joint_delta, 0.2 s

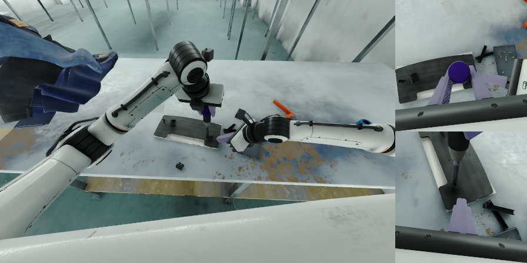R joints 64 61 -92 123 45 -44 34, 448 -142 31, 44 40 -81, 67 -74 0, 0. L joints 61 2 -57 96 43 -100 48, 492 -81 164, 35 -25 -90, -40 -91 10, 37. Torso joints 328. Base. Head -6 54. Camera 139 -7 528, 59 -6 -81, -10 -99 0

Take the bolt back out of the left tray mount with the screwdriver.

R487481490475489496505500 L497502499498495510499463 T499 B500500500
